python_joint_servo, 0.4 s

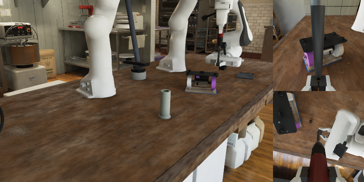R joints 39 20 18 96 -7 64 41, 441 171 304, 0 1 -100, -30 96 1, 27. L joints -20 23 17 145 83 75 13, 441 184 119, 1 -99 -17, -100 -1 -1, 2. Camera 974 -1153 396, -62 72 -30, 76 65 0
right.servo_j([0.674, 0.357, 0.313, 1.679, -0.114, 1.121, 0.717])
right.gripper.move(0.027)
left.servo_j([-0.346, 0.404, 0.303, 2.537, 1.448, 1.302, 0.228])
left.gripper.move(0.002)

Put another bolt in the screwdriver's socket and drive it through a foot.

right.servo_j([0.674, 0.357, 0.313, 1.680, -0.114, 1.120, 0.717])
right.gripper.move(0.000)
left.gripper.move(0.011)
